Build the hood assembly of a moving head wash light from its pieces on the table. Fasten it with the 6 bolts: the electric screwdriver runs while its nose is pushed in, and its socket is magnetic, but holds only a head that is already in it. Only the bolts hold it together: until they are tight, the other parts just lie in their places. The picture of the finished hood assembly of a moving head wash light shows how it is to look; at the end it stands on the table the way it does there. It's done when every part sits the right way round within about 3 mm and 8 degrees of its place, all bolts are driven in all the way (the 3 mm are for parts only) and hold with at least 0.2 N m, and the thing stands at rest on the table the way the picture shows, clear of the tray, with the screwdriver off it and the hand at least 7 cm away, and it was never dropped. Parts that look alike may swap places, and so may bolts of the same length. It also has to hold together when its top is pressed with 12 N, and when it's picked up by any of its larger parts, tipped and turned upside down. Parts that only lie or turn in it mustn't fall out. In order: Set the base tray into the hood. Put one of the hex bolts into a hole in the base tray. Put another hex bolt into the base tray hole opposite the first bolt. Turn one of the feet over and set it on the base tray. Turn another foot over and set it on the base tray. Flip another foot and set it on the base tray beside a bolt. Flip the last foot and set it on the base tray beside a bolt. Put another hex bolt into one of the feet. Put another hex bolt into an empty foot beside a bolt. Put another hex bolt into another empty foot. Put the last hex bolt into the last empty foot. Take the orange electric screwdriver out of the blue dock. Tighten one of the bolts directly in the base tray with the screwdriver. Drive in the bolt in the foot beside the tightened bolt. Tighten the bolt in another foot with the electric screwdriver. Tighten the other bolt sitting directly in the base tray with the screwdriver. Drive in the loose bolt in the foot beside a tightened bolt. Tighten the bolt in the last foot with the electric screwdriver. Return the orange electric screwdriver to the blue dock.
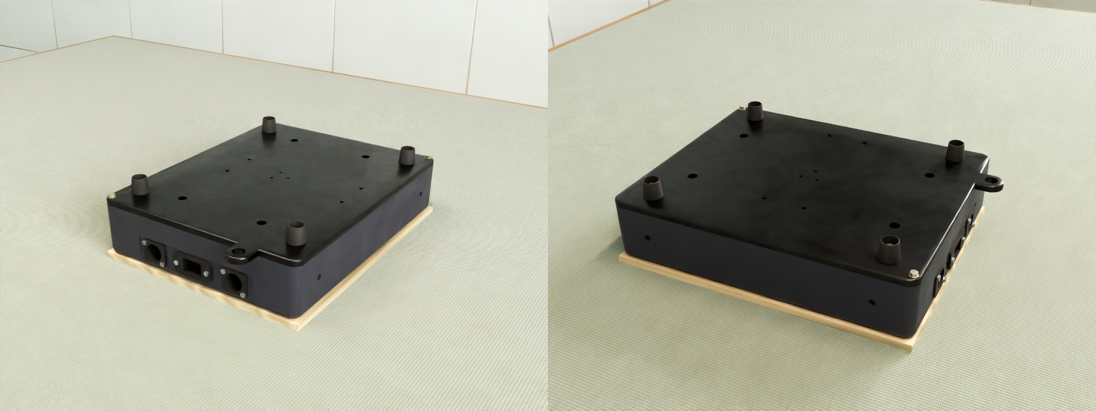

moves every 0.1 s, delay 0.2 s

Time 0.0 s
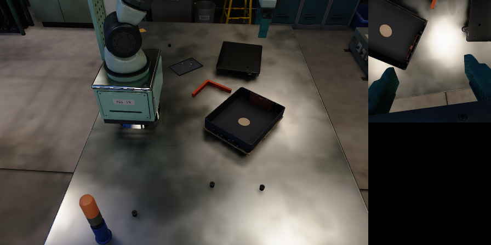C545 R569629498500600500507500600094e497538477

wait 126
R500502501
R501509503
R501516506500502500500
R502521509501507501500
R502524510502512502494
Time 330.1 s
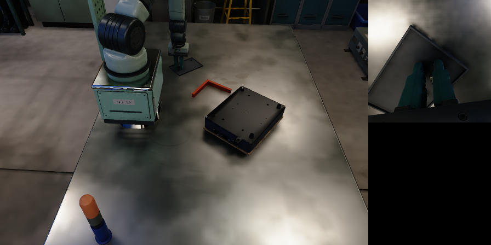C545 R491708553500600500401500513015e484570535

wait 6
R500500500500500500495
hold
hold
R500500500500500500504
R500500500500500500504
R500500500500500500504
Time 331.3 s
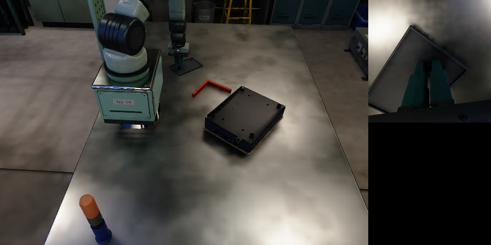C545 R491708553500600500401500513008e484570535

R500500500500500500504
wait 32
R500499500
R500492500
R501484499499500500500
R505475494497499500500
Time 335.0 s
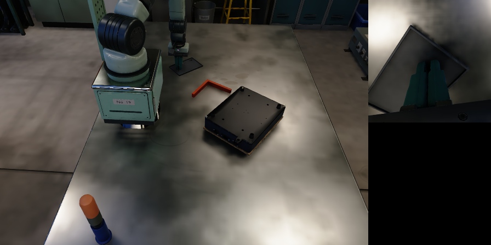C545 R491707553500600500401500513006e484569535

R510469488493498499500
R518469477488497499500
R525474468483496498500
R530478464482495498500
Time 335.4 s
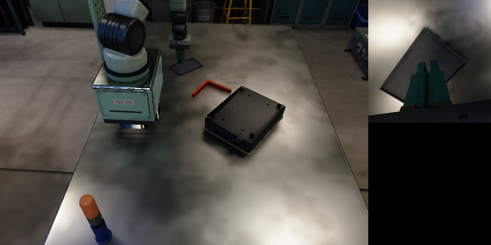C545 R495695548501599490401502510006e484560528

R531481462481495498500
R530483461481496498500
R529485459482495497500
R527487458482495497500
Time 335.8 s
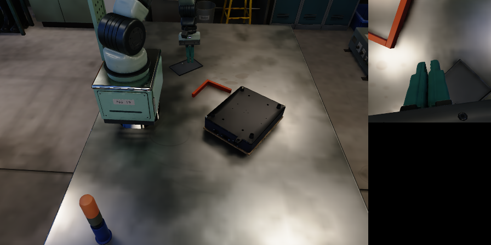C545 R508686531505593463400507502006e485557525

R525489455481495498500
R523490454481495498500
R520492453482495497500
R517494452482495497500
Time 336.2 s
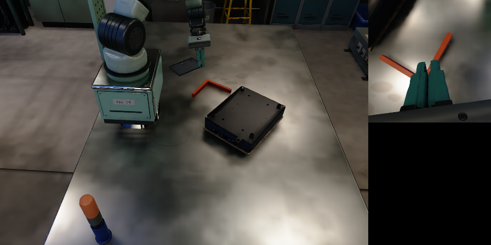C545 R519680512512579440401509492006e487559526

R514496452482496497500
R512496449481496497500
R510496449482495497500
R506497451483495498500e497527519
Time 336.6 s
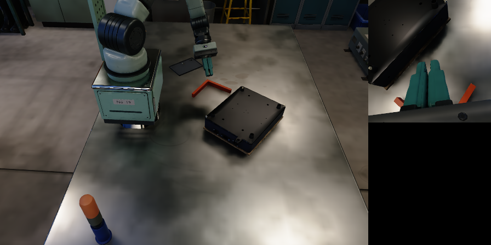C545 R525678493518562424402510484006e487564529

R503497451482495498500
R499496451482495497500
R497497451483495497500
R496500454484495497500
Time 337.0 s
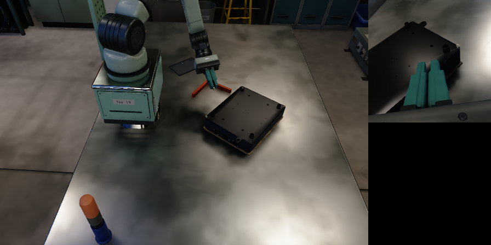C545 R527676468527536411404507474006e487580539

R496503459486496497500
R497510470491498498500
R497515480496499499500
R498515491499500500500
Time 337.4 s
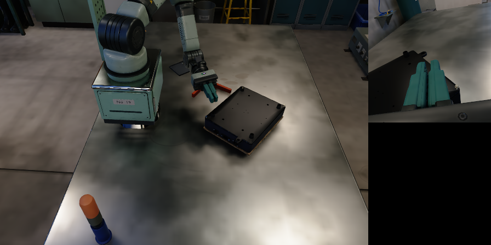C545 R526677452533517407406505467006e486596545

R499512498
R500507500
hold
hold
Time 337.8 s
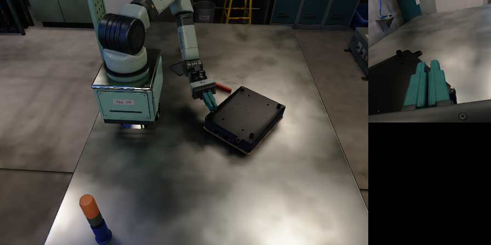C545 R526683448533515407406505467006e487607546

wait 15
R500501501499500501500
R500503501499500502500
R500503501
R501503501
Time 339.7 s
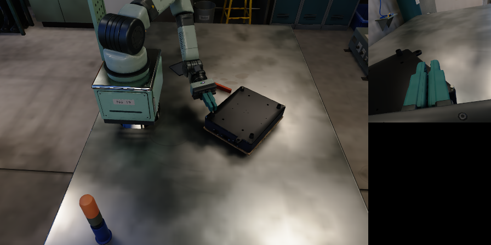C545 R526683448533515407406503467006e488608546

R501503501
R500503501
hold
hold
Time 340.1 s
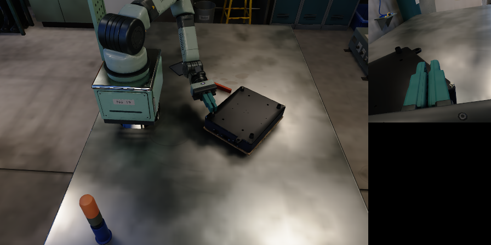C545 R526685449533515407406503467006e488608546

hold
hold
Re503499498
hold
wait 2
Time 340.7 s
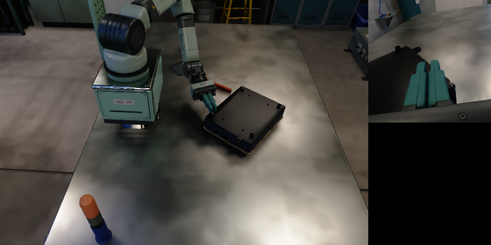C545 R526685449533515407406503467006e489608545

R500501499
R501501499499499501500
R501501500
R500501500500500501500
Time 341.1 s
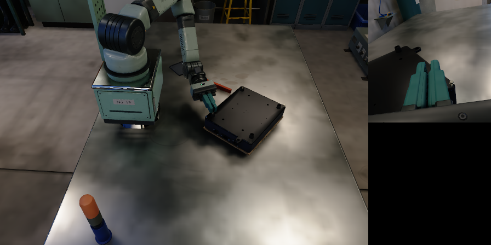C545 R526685449533515407406502467006e489608545

R500502500
R500502500
R500502500
R500502500
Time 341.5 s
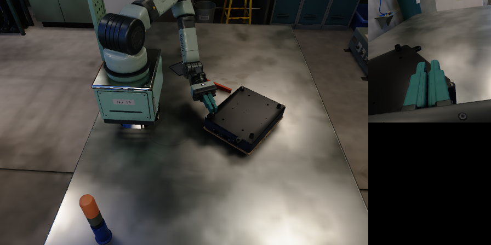C545 R526686449533515407406501466006e489609545

hold
hold
hold
hold
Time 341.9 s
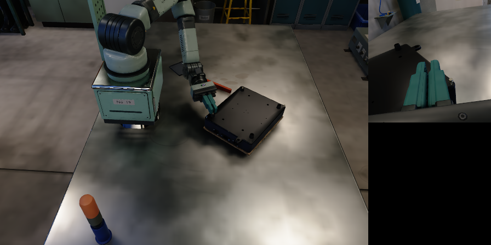C545 R526686449533515407406501466006e489609545

Re506497497
hold
hold
hold
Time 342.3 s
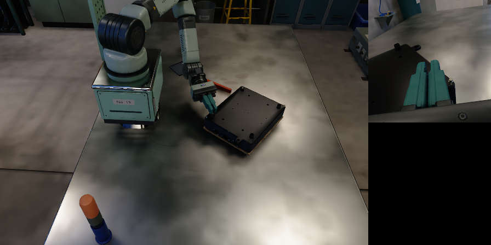C545 R526686449533515407406501467006e490609545

hold
hold
hold
R500500500500500500520
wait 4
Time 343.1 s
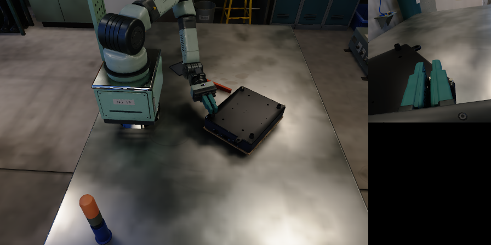C545 R526686449533515407406501466025e491609545

hold
hold
hold
hold
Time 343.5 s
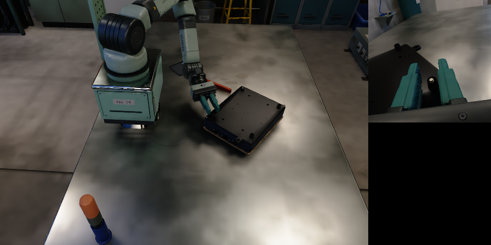C545 R526686449533515407406501466026e491609545

hold
hold
hold
hold
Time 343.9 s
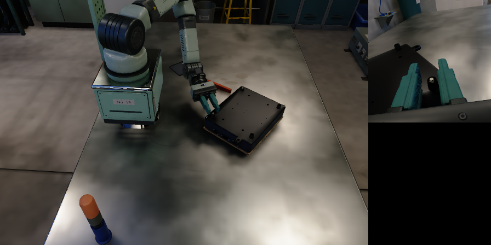C545 R526686449533515407406501466026e491609545

hold
hold
hold
hold
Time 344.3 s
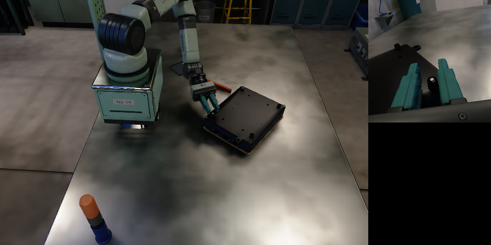C545 R526686449533515407406501466026e491609545

hold
hold
hold
hold
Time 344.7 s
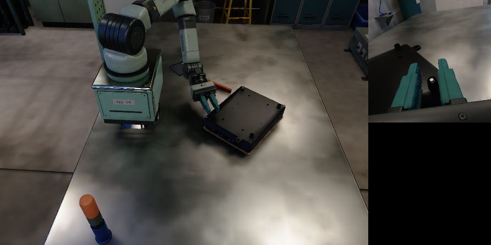C545 R526686449533515407406501466026e491609545

hold
hold
hold
hold
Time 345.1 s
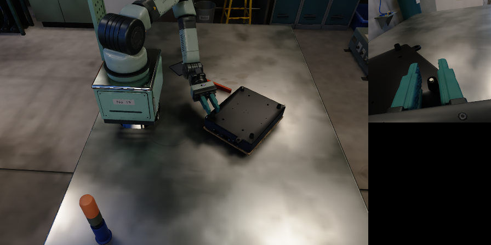C545 R526686449533515407406501466026e491609545

hold
hold
hold
hold
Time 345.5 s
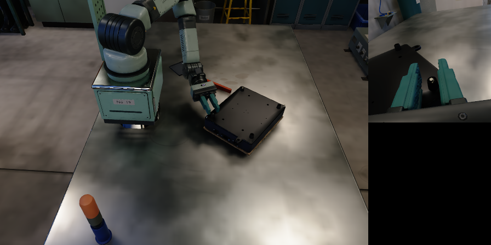C545 R526686449533515407406501466026e491609545

hold
hold
hold
hold
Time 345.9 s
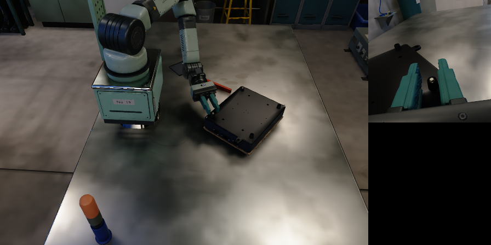C545 R526686449533515407406501466026e491609545

hold
hold
hold
hold
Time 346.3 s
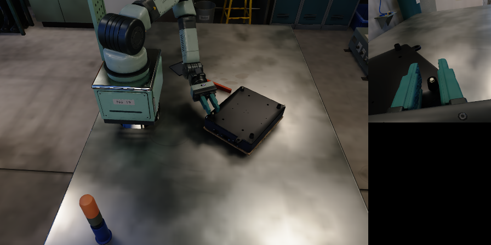C545 R526686449533515407406501466026e491609545

hold
hold
hold
hold
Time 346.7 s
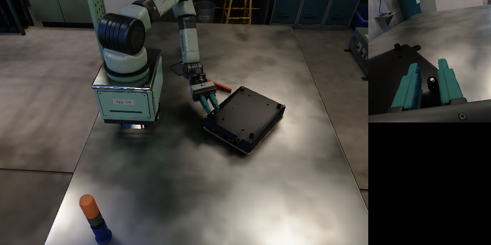C545 R526686449533515407406501466026e491609545

hold
hold
hold
hold
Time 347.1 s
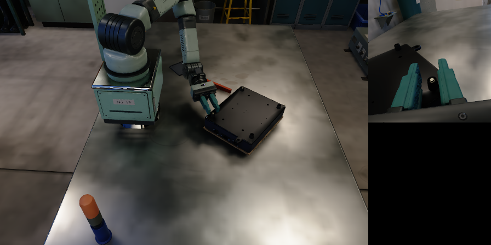C545 R526686449533515407406501466026e491609545

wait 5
R500496500
R500489500
R501481505501502499500
R501477514502505498504
R502480521504509495500
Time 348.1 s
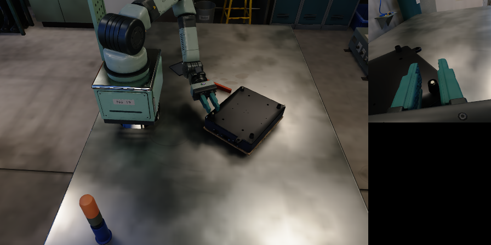C545 R526684449533515407406501466026e490606545

R503489527506512493500
R504498529507515492500
R504503529507515492500
R504505529507515492500
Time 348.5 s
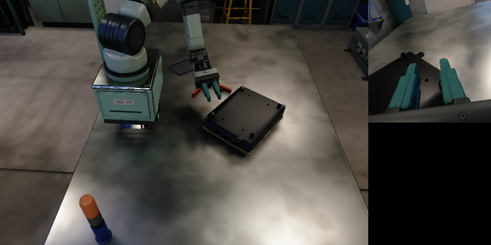C545 R527676457523519405403509479030e492591540

R503505530507515492500
R502505530507515492500
R501505529507515491504
R499506530507515491500
